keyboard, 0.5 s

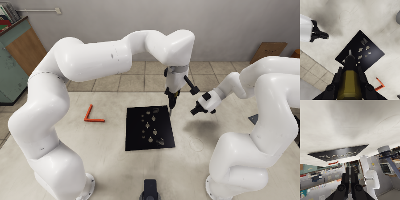R 266 683 513, -76 57 -31, 22 -22 -95, 2. L 113 489 470, 1 100 0, -71 1 -71, 33. Camera 806, 0 75 66, 100 0 0

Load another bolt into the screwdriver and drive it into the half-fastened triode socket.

R> a105 f6 w3 i7 q5 j15 x2 L> x33
